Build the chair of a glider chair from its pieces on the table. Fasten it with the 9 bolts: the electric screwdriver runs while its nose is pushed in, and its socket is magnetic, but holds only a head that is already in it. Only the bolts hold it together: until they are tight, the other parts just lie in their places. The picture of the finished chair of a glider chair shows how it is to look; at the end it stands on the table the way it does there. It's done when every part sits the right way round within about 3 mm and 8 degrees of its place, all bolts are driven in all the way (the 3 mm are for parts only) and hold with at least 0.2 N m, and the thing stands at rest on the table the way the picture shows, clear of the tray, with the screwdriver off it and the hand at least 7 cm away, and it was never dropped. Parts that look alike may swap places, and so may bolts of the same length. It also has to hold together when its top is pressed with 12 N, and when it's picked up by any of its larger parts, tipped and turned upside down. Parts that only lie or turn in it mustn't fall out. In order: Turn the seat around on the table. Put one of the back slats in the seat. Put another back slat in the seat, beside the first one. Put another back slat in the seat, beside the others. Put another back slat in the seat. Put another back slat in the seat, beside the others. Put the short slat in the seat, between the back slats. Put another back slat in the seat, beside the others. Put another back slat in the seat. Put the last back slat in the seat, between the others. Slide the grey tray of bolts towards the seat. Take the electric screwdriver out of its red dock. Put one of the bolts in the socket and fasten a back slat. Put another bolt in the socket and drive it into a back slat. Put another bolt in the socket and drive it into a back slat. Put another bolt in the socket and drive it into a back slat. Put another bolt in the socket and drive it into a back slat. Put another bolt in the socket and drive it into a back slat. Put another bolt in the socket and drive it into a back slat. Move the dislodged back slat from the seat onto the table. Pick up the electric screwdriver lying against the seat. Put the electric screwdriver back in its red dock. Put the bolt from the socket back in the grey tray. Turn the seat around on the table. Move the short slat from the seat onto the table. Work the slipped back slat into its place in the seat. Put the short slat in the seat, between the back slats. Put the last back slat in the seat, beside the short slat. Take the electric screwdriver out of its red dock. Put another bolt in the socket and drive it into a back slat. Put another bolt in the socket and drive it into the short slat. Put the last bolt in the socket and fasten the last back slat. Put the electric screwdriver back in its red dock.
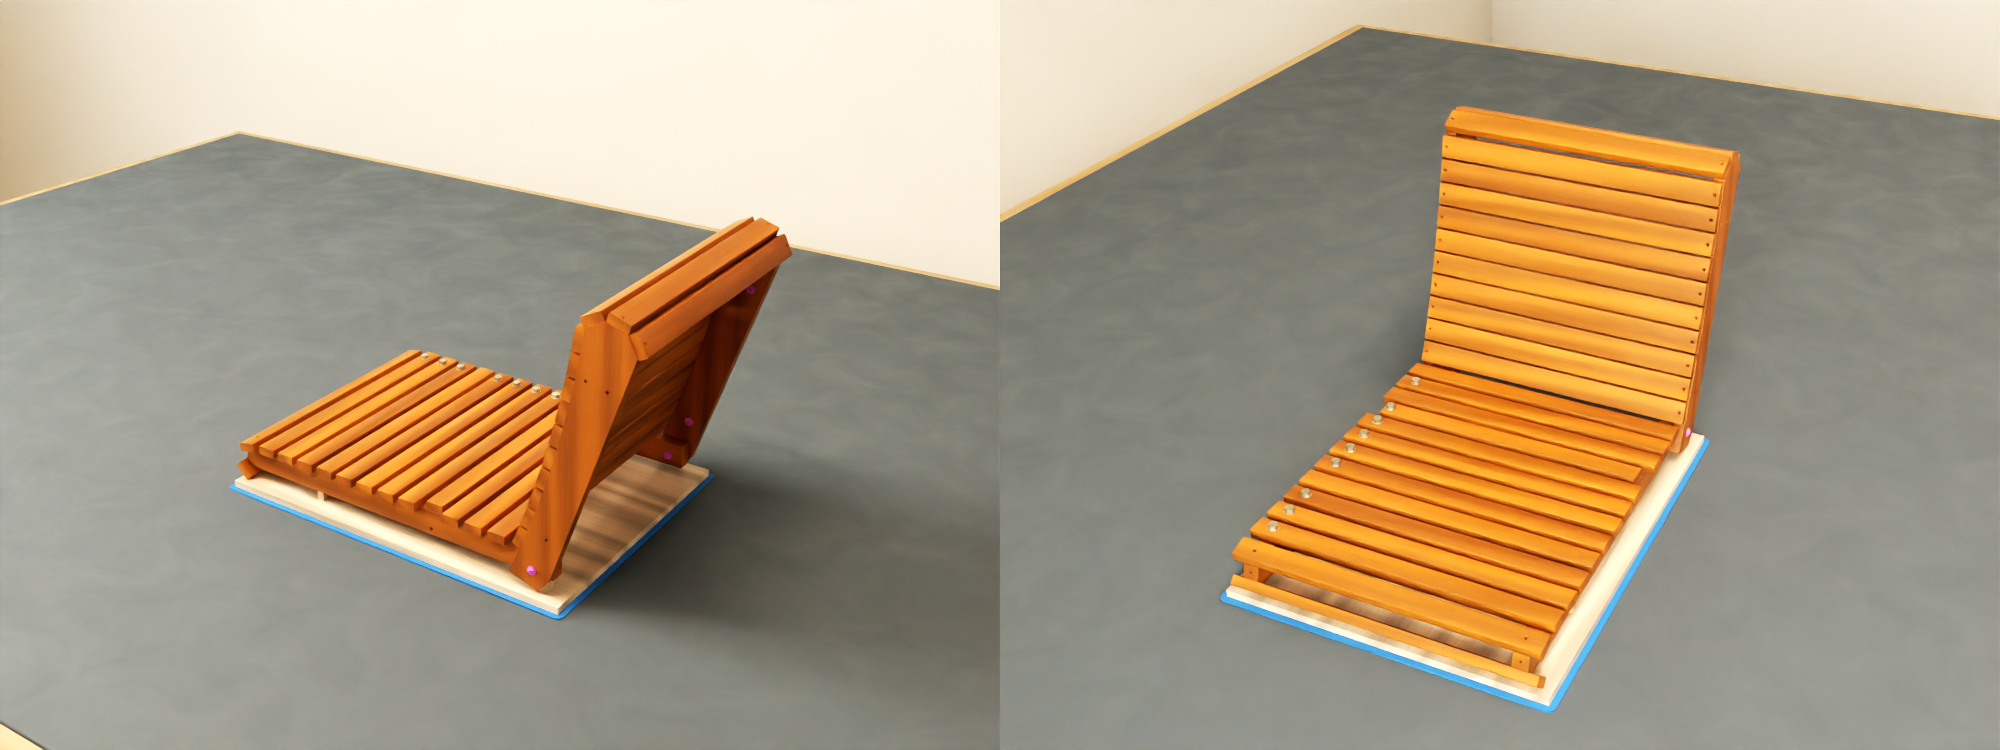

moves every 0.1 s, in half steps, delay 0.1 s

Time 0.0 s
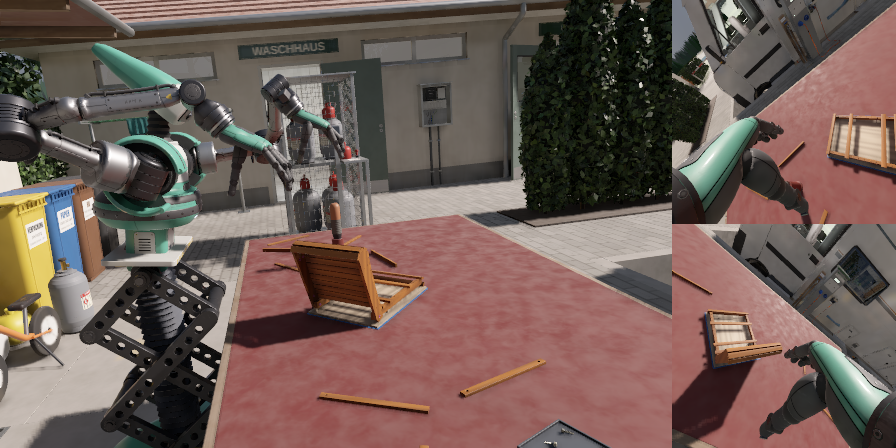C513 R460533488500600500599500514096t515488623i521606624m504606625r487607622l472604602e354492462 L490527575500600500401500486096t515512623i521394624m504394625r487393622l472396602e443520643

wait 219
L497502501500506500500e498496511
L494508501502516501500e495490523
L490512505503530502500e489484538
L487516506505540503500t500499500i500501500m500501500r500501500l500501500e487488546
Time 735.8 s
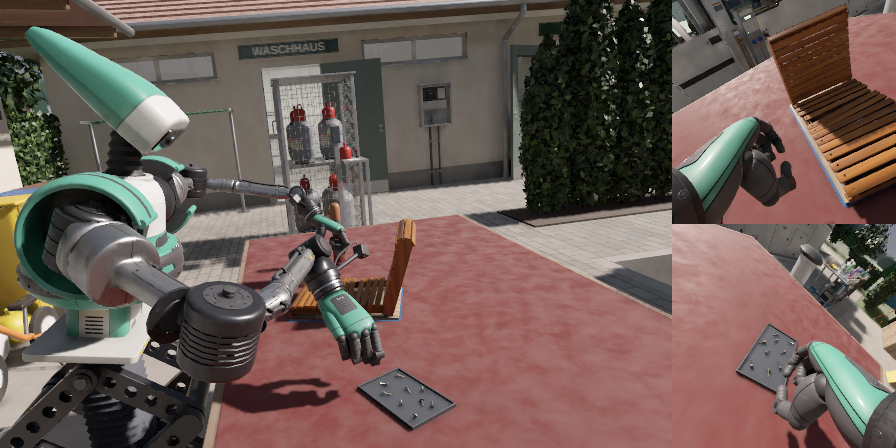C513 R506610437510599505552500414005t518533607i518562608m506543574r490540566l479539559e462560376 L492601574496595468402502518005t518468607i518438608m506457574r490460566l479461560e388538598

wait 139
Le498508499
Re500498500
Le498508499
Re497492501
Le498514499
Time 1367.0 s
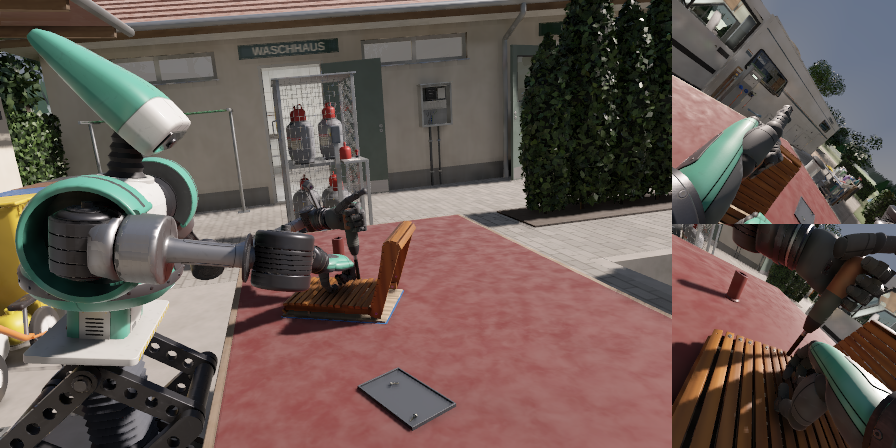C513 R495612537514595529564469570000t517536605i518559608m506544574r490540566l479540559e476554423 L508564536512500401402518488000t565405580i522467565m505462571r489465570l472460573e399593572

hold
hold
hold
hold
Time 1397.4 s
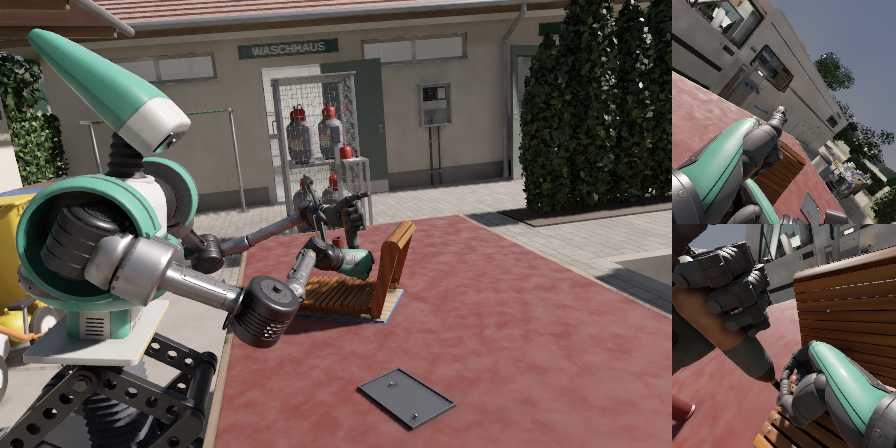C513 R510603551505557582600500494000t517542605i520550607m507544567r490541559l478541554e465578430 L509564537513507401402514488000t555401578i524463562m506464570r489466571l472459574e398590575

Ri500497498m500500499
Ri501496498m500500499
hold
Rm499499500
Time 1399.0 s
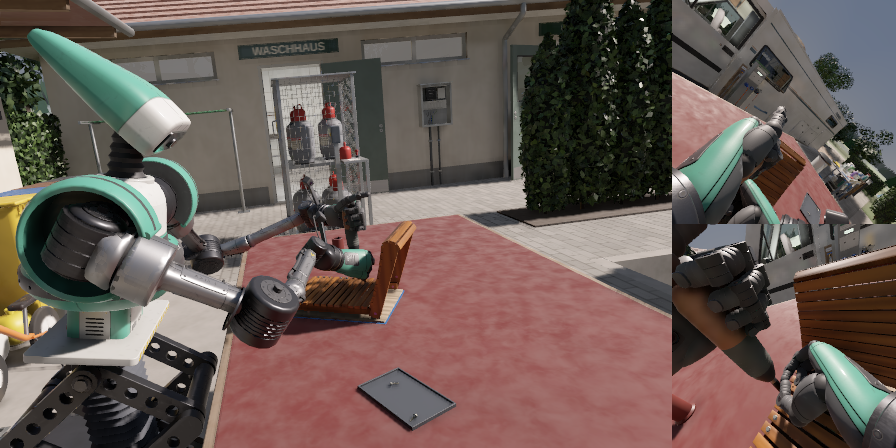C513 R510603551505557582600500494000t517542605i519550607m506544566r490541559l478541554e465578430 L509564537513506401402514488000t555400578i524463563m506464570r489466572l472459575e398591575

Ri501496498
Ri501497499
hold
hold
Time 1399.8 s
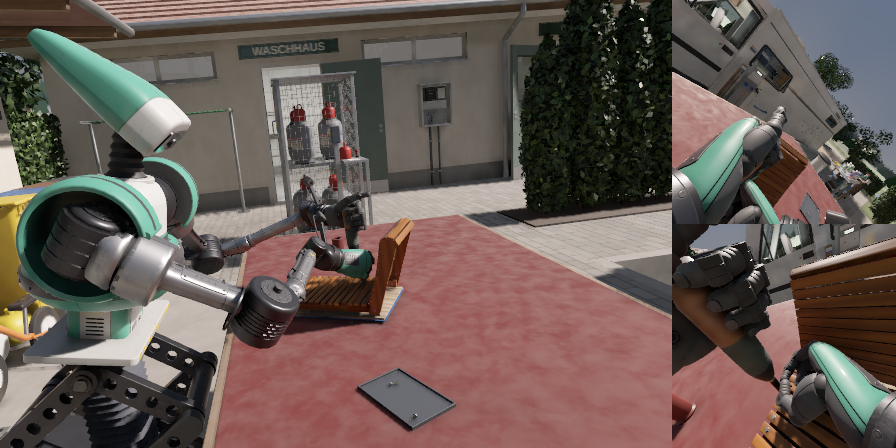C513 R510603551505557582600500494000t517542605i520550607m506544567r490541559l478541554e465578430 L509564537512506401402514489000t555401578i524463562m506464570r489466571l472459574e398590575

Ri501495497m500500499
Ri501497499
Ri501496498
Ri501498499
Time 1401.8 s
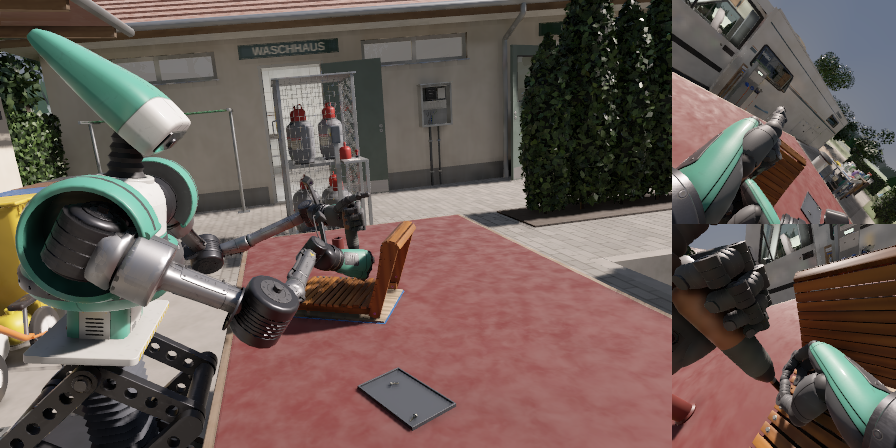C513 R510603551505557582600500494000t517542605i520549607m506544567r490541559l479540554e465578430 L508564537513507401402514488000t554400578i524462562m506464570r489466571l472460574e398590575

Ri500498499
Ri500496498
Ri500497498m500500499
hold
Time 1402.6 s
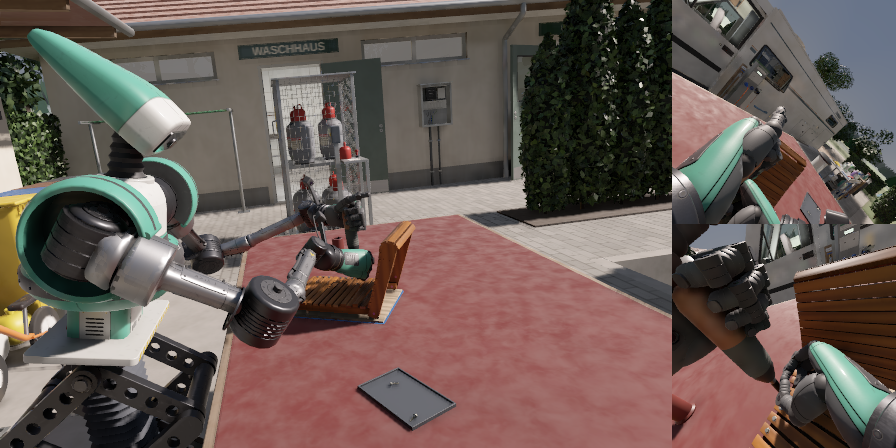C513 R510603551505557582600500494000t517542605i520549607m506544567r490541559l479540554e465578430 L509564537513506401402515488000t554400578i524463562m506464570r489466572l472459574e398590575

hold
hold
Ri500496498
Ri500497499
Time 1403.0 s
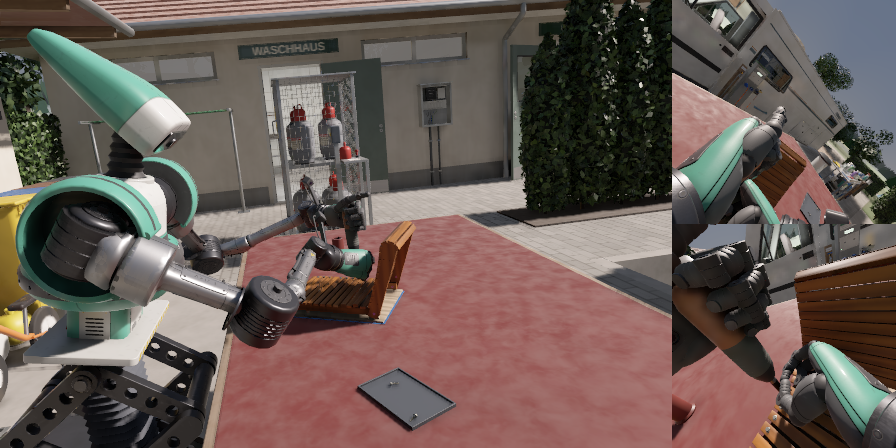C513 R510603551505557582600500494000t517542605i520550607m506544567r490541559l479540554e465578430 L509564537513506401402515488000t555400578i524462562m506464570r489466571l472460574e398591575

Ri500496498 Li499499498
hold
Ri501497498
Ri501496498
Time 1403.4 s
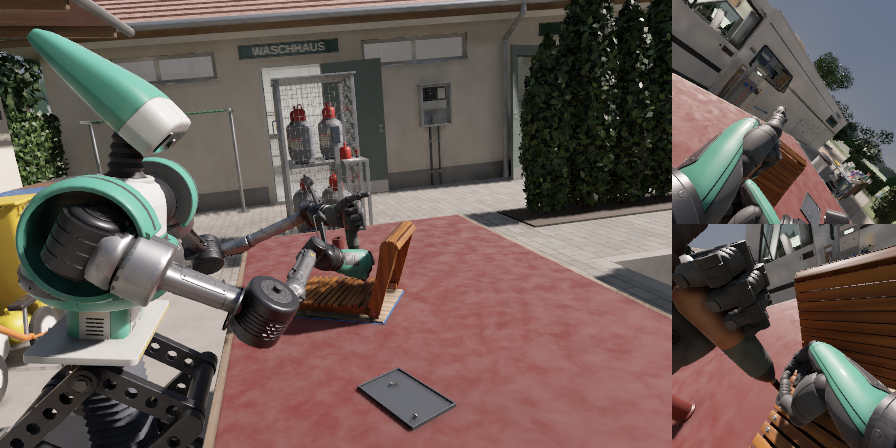C513 R510603551505557582600500494000t517542605i519550607m506544567r490541559l479540554e465578430 L509564537513507401402515488000t554400578i524462562m506464570r489466572l472460574e398590575

Ri501497499
Ri500496498
hold
Ri500497498
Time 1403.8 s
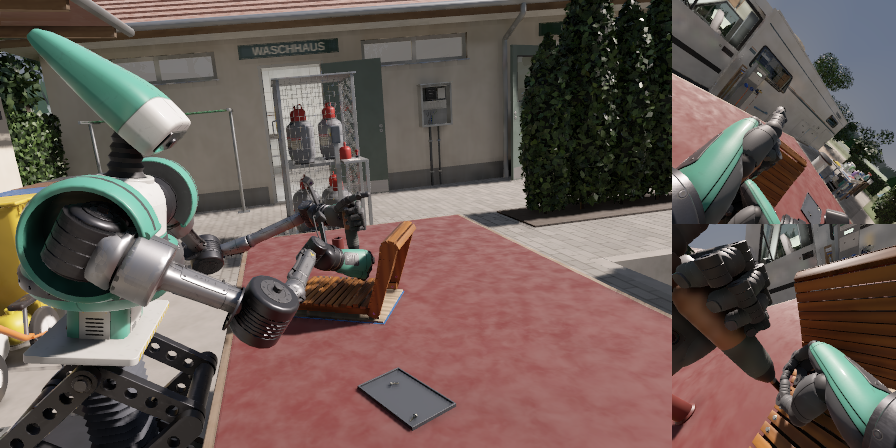C513 R510603551505557582600500494000t517542605i520550607m506544567r490541559l479540554e465578430 L509564537513507401402515488000t554400578i524462561m506464569r489466571l472460574e398591575

hold
Ri501496498
Ri501497499
Ri501496498
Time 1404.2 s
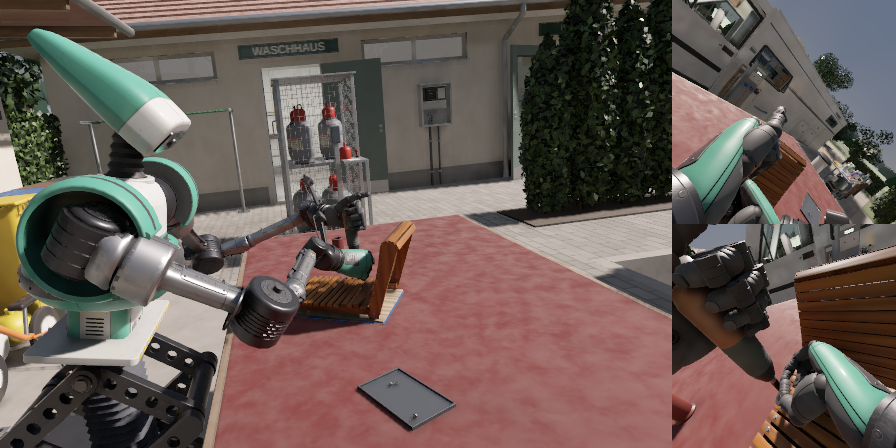C513 R510603551505557582600500494000t518542605i520550607m506544567r490541559l479540554e465578430 L509564537513507401402514488000t554400578i524462561m506464569r489466571l472460574e398590575

Ri500498498
Ri500496498 Li499499498
Ri500497498
hold
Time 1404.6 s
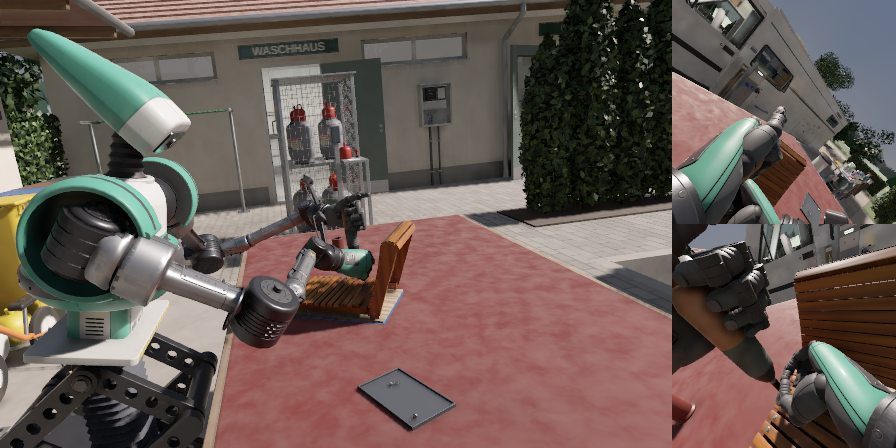C513 R510603551505557582600500494000t517542605i520550607m506544567r490541559l479540554e465578430 L509564537513507401402514488000t554400578i524462561m506464570r489466571l472460574e398590575

R499500502
Ri501495498
hold
hold
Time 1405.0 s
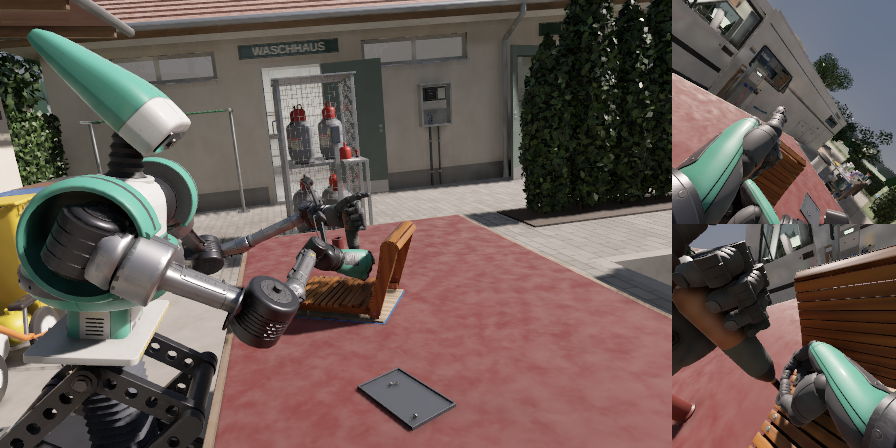C513 R510603551505557582600500494000t517542605i520550607m506544567r490541559l479540554e465578430 L509564537513506401402515488000t554400578i524462562m506464570r489466572l472460574e398591575

Ri500497498
hold
Ri500496498
hold
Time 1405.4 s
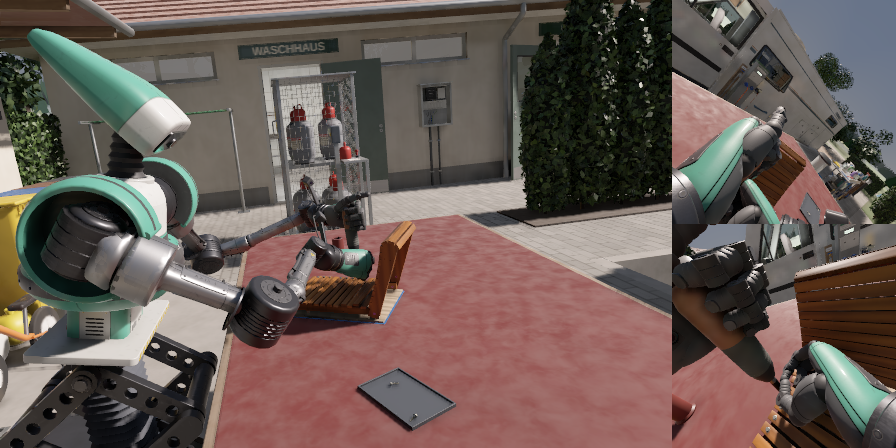C513 R510603551505557582600500494000t517542605i520550607m506544567r490541559l479540554e465578430 L509564537513506401402514488000t554400578i524462561m506464570r489466571l472460574e398590575

hold
Ri500497498
hold
hold
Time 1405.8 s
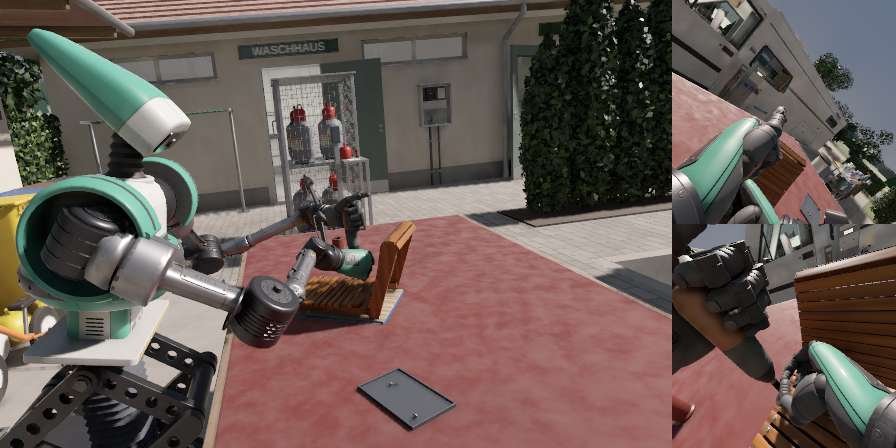C513 R510603551505557582600500494000t517542605i519550607m506544567r490541559l479540554e465578430 L509564537513506401402515488000t554400578i524462562m506464571r489466572l472460575e398591575

Ri501496498
Ri501497499
hold
Ri500497498
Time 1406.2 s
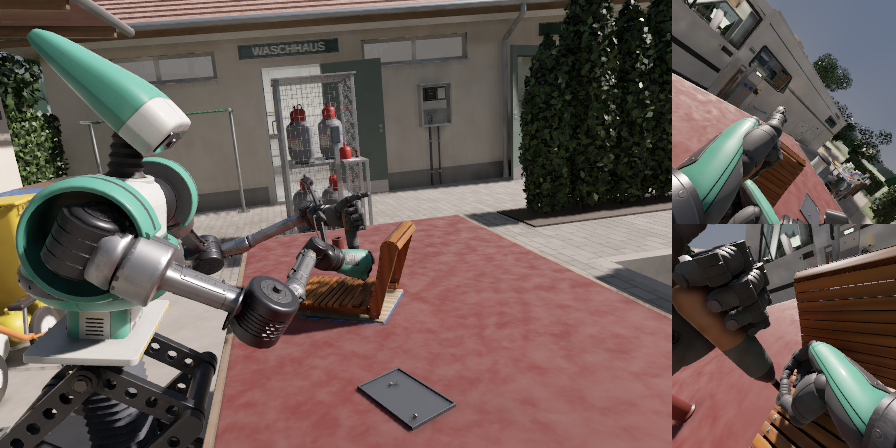C513 R510603551505557582600500494000t517542605i520550607m506544567r490541559l479540554e465578430 L509564537513506401402516488000t554400578i524462561m506464569r489466571l472460574e398591575

Ri500495498
Ri500496498
Rl500501500
hold
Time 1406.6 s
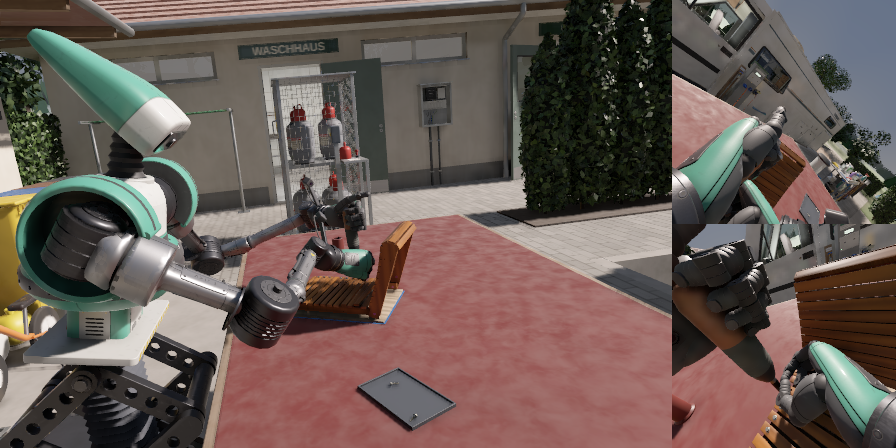C513 R510603551505557582600500494000t517542605i519550607m506544567r490541559l479540554e465578430 L509564537512505401402516489000t554400578i524462562m506464570r489466572l472460574e399591574

R501500498i501496498 L501500498501500498500
R501500498i501497499
hold
Ri500496498
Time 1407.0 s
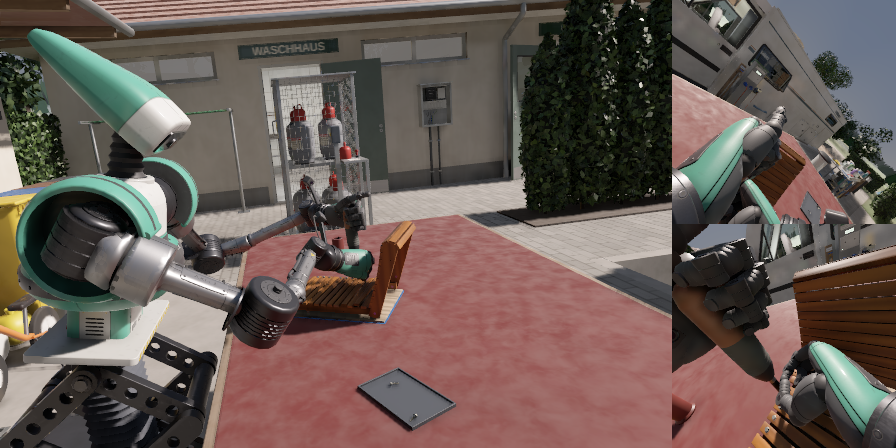C513 R510603551505557582600500494000t518542605i520549607m506544567r490541559l478541554e465578430 L509564537512507401402515489000t554400578i523462560m505464568r489466570l472460573e399590575

Ri500497498
Rt500502499i500498498
Rr500500501 Lr500500497
Rt501503499i501497498r499500500
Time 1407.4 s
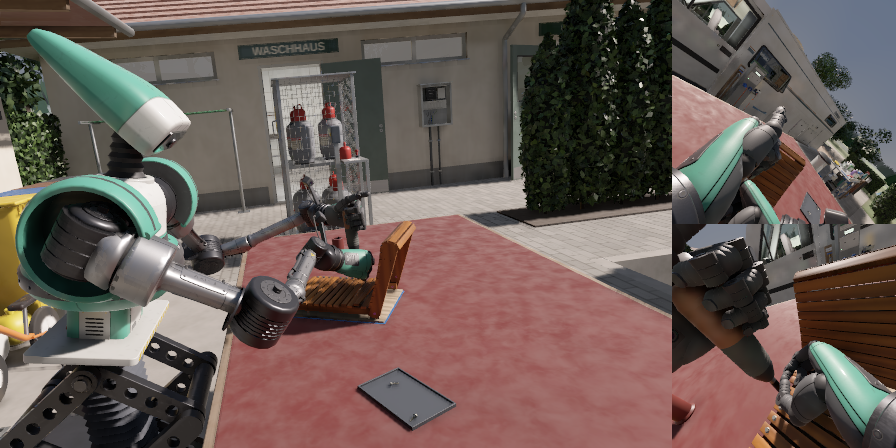C513 R510603551505557582600500494000t517542605i519550607m506544567r490541559l479541554e465578430 L509564537512507401402516489000t554400578i523462559m505464567r489466569l472460572e399591575

Rt501504498i501495497m500500499r500501499l500500499
Rm500501498r500501498l500500498
Rm500500497r500501498
Ri501496497m500501498r500501498
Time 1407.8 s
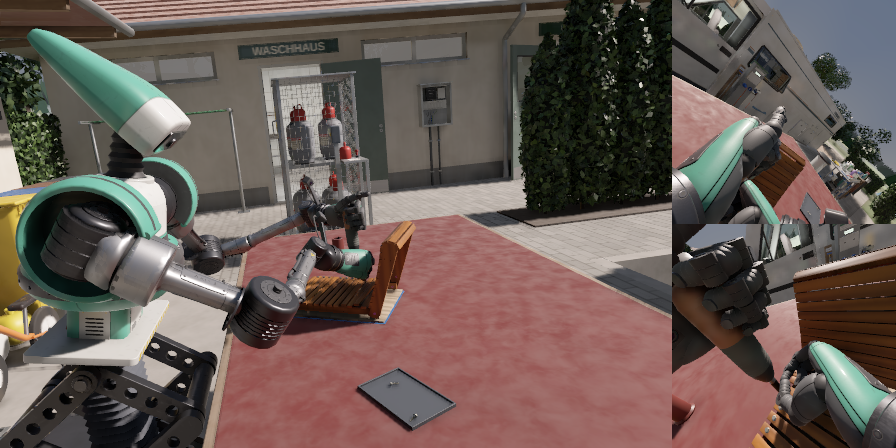C513 R510603551505557582600500494000t517542605i519549607m506545565r490542558l478541552e465578430 L509564537512507401402516489000t554400578i523462559m505464567r489466569l472460572e399591575

hold
hold
Rl500501500
hold
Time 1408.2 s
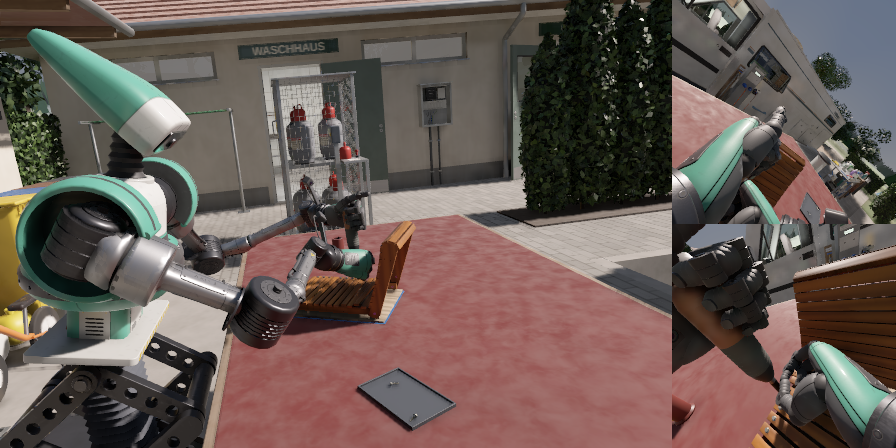C513 R510603551505557582600500494000t518542605i520549607m506545564r490543556l478541552e465578430 L509564537512507401402516489000t554400578i523462559m505464567r489466569l472460572e399591575

hold
hold
hold
hold
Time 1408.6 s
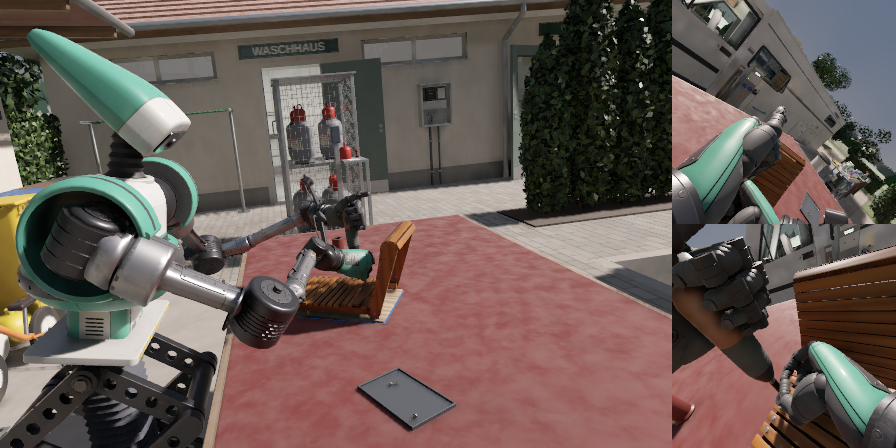C513 R510603551505557582600500494000t518542605i520549607m506545564r490543556l478542552e465578430 L509564537512507401402516489000t554400578i523462559m505464567r489466569l472460572e399591575

hold
hold
hold
hold
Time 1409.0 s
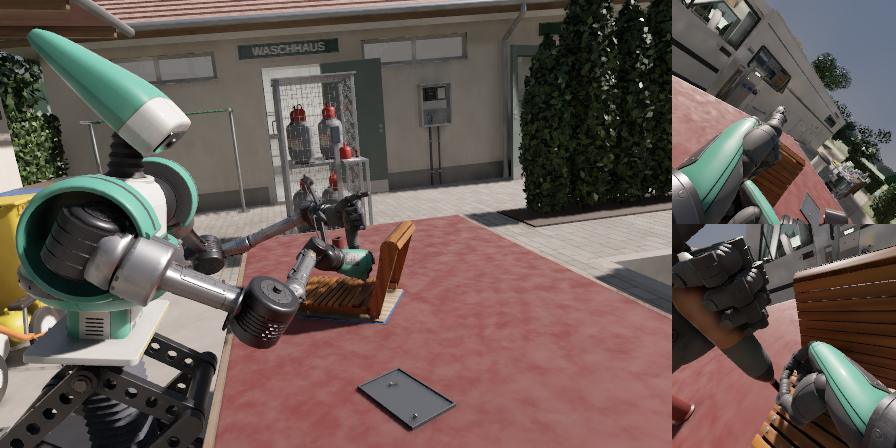C513 R510603551505557582600500494000t518542605i520549607m506545564r490543556l478542552e465578430 L509564537512507401402516489000t554400578i523462559m505464567r489466569l472460572e399591575

hold
hold
hold
hold
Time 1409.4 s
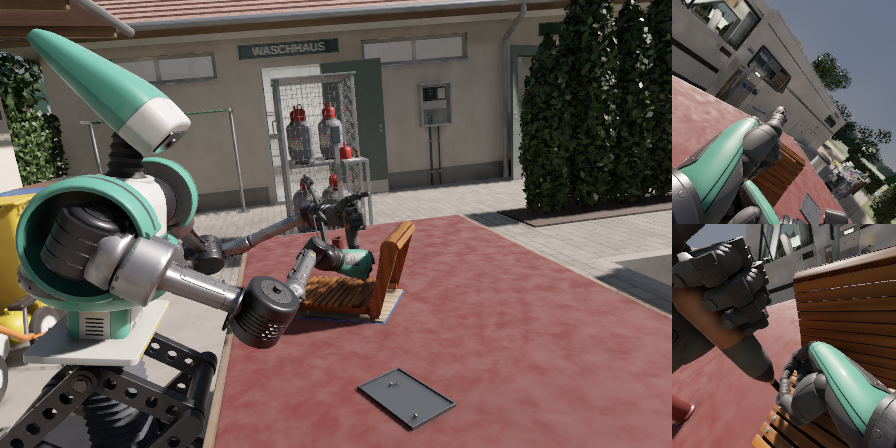C513 R510603551505557582600500494000t518542605i520549607m506545564r490543556l478542552e465578430 L509564537512507401402516489000t554400578i523462559m505464567r489466569l472460572e399591575

hold
hold
hold
hold
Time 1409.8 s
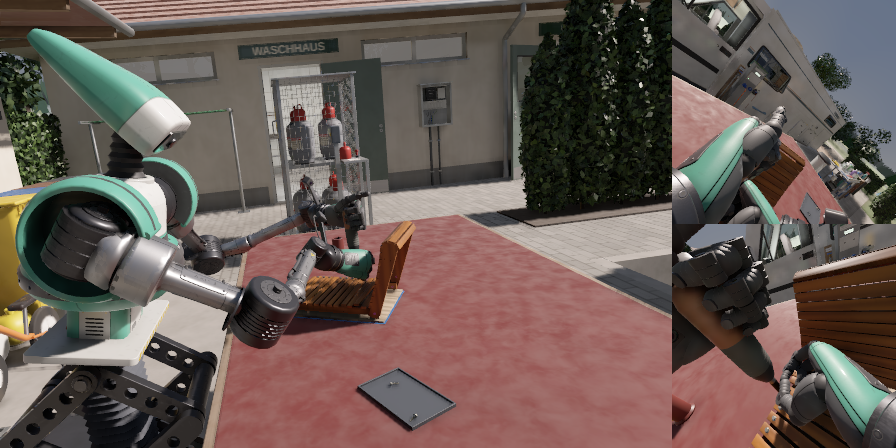C513 R510603551505557582600500494000t518542605i520549607m506545564r490543556l478542552e465578430 L509564537512506401402516489000t554400578i523462559m505464568r489466569l472460572e399591575

hold
hold
hold
hold
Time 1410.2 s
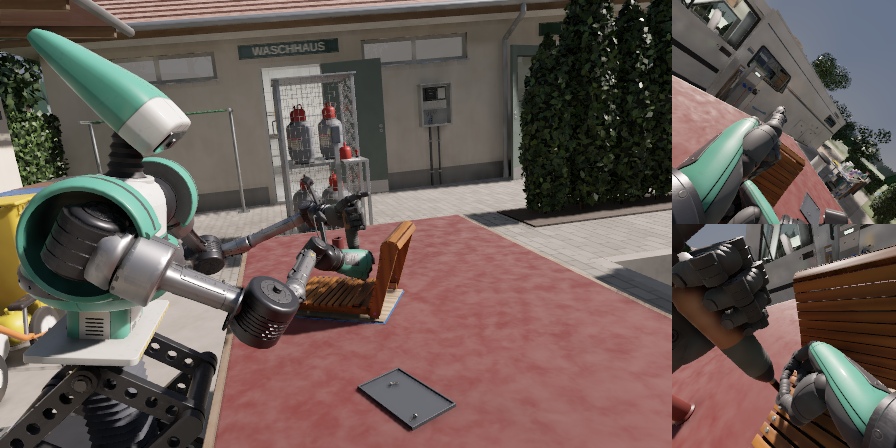C513 R510603551505557582600500494000t518542605i520549607m506545564r490543556l478542552e465578430 L509564537512506401402516489000t554400578i523462559m505464568r489466569l472460572e399591575

hold
hold
hold
hold
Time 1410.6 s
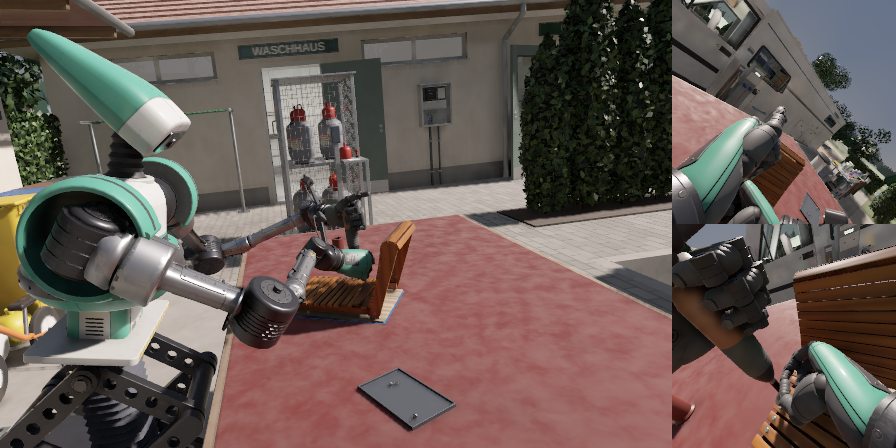C513 R510603551505557582600500494000t518542605i520549607m506545564r490543556l478542552e465578430 L509564537512506401402516489000t554400578i523462559m505464568r489466569l472460572e399591575

hold
hold
hold
hold
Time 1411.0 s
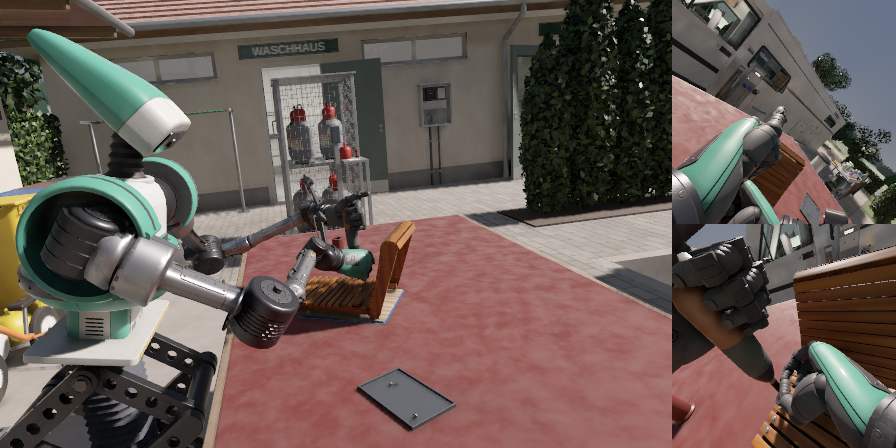C513 R510603551505557582600500494000t518542605i520549607m506545564r490543556l478542552e465578430 L509564537512506401402516489000t554400578i523462559m505464568r489466569l472460572e399591575

hold
hold
hold
hold
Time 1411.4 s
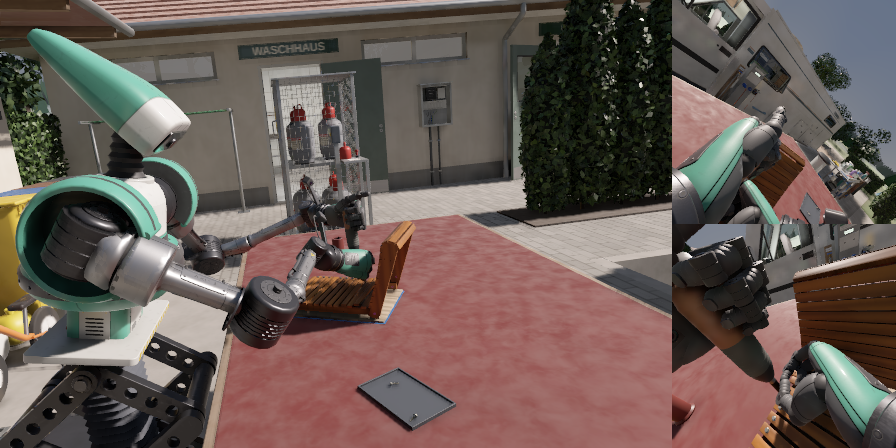C513 R510603551505557582600500494000t518542605i520549607m506545564r490543556l478542552e465578430 L509564537512506401402516489000t554400578i523462559m505464568r489466569l472460572e399591575

hold
hold
hold
hold
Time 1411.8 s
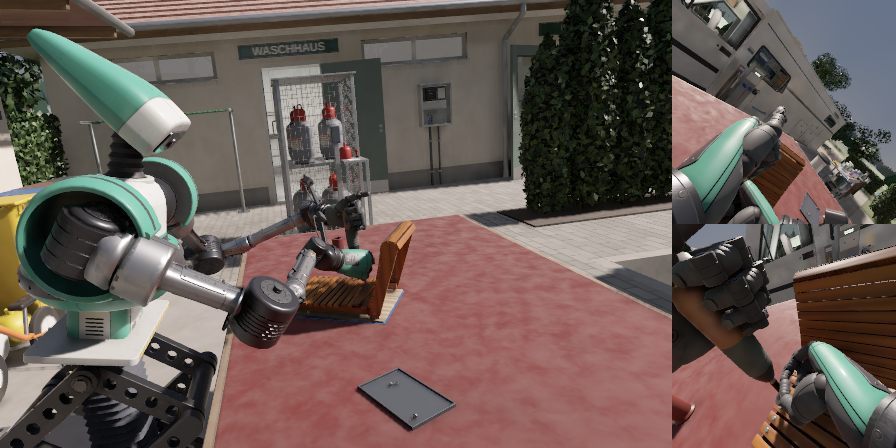C513 R510603551505557582600500494000t518542605i520549607m506545564r490543556l478542552e465578430 L509564537512506401402516489000t554400578i523462559m505464568r489466569l472460572e399591575

hold
hold
hold
hold
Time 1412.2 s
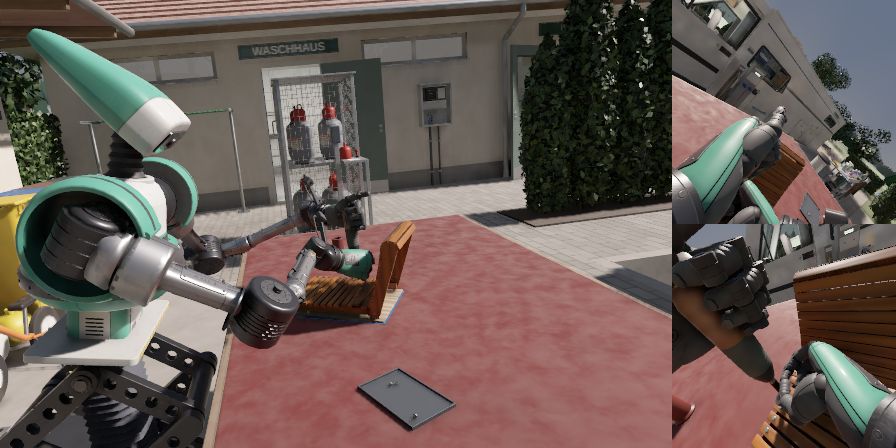C513 R510603551505557582600500494000t518542605i520549607m506545564r490543556l478542552e465578430 L509564537512506401402516489000t554400578i523462560m505464568r489466569l472460572e399591575

hold
hold
hold
hold
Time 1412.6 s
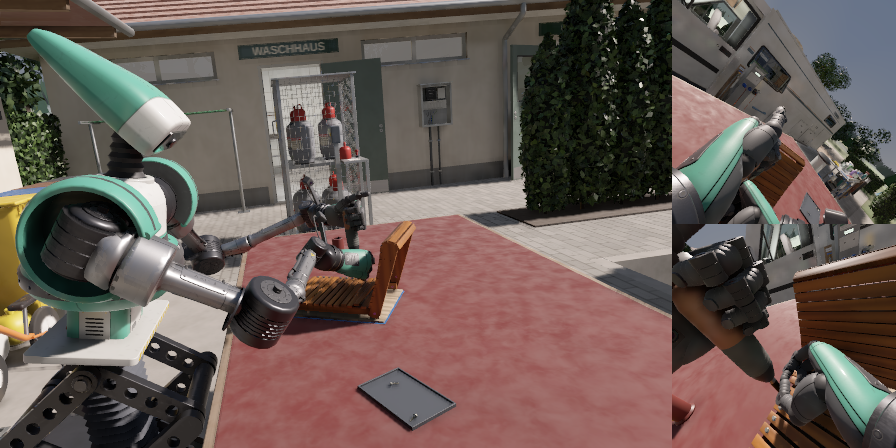C513 R510603551505557582600500494000t518542605i520549607m506545564r490543556l478542552e465578430 L509564537512506401402516489000t554400578i523462560m505464568r489466569l472460572e399591575

hold
hold
hold
hold
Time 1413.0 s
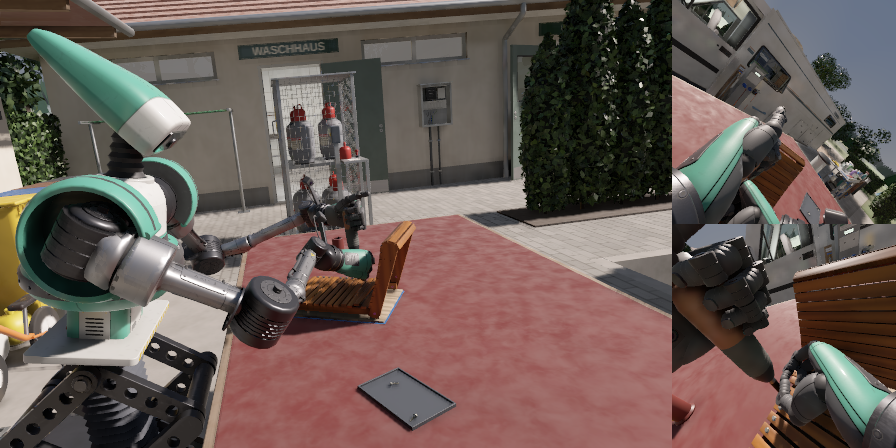C513 R510603551505557582600500494000t518542605i520549607m506545564r490543556l478542552e465578430 L509564537512506401402516489000t554400578i523462560m505464568r489466569l472460572e399591575

hold
Li499499499
hold
hold
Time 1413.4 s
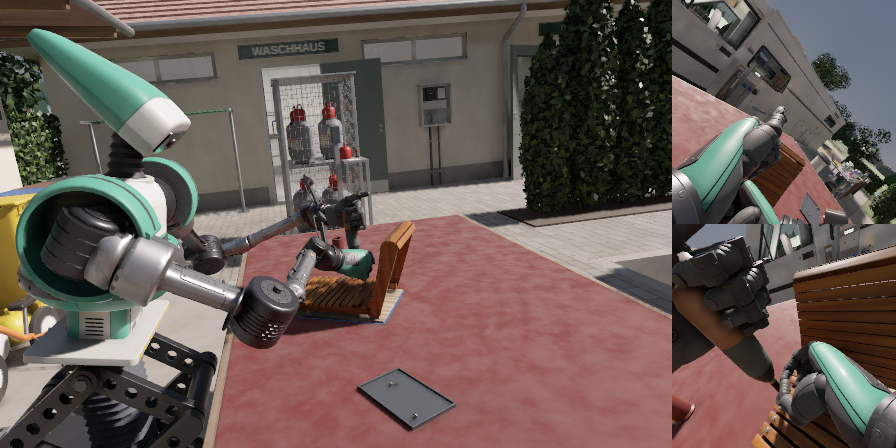C513 R510603551505557582600500494000t518542605i520549607m506545564r490543556l478542552e465578430 L509564537512506401402516489000t554400578i523462560m505464568r489466569l472460572e399591575

hold
hold
hold
hold
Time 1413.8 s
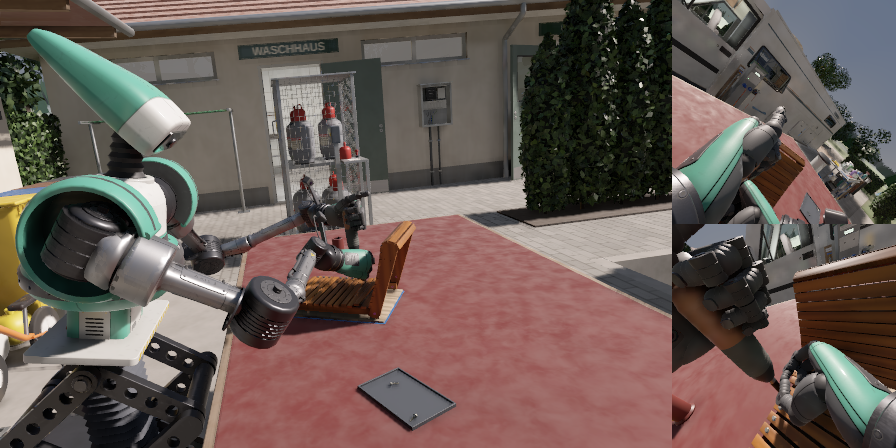C513 R510603551505557582600500494000t518542605i520549607m506545564r490543556l478542552e465578430 L509564537512506401402516489000t554400578i523462560m505464568r489466569l472460572e399591575

hold
hold
hold
hold
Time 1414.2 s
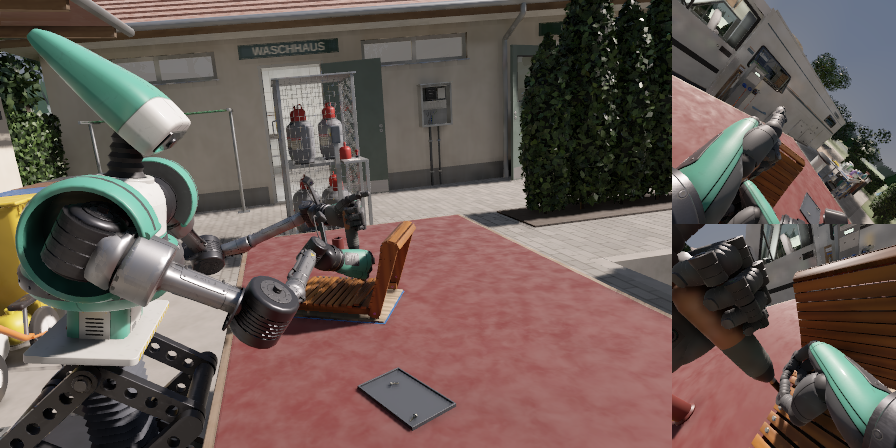C513 R510603551505557582600500494000t518542605i520549607m506545564r490543556l478542552e465578430 L509564537512506401402516489000t554400578i523462560m505464568r489466569l472460572e399591575

hold
hold
hold
hold
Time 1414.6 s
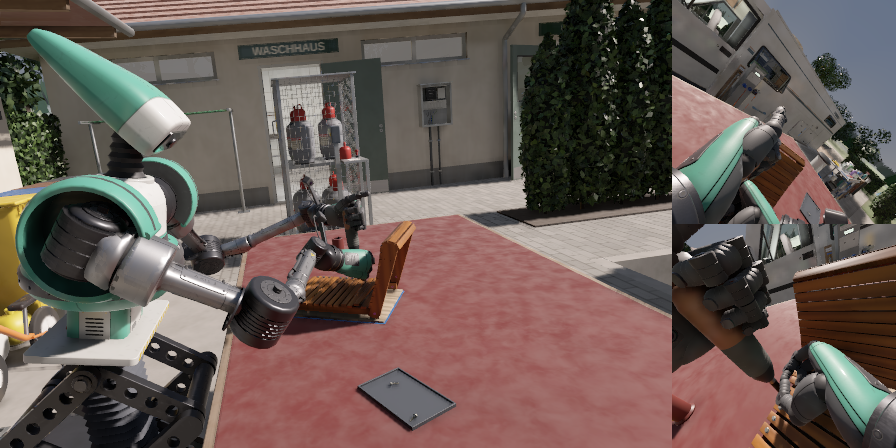C513 R510603551505557582600500494000t518542605i520549607m506545564r490543556l478542552e465578430 L509564537512506401402516489000t554400578i523462560m505464568r489466569l472460572e399591575

hold
hold
hold
hold
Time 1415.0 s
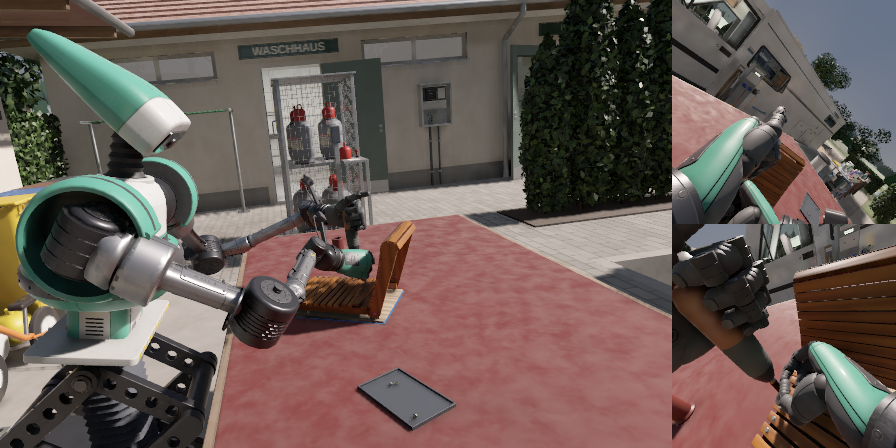C513 R510603551505557582600500494000t518542605i520549607m506545564r490543556l478542552e465578430 L509564536512507401402516489000t554400578i523462560m505464568r489466569l472460572e399591575

hold
hold
hold
hold
